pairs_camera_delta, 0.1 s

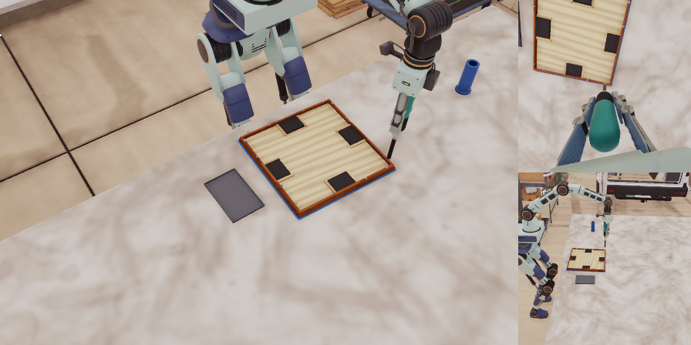R 338 -125 1255, 0 63 78, 54 -66 53, 35. Base. Camera 1099, -1 -63 -78

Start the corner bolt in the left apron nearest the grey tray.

position x=-17 y=+2 z=-10 rotation rx=+0.0 ry=+1.0 rz=+1.2 grip=-35 | base forward=+0 left=+0 turn_left=+0.0
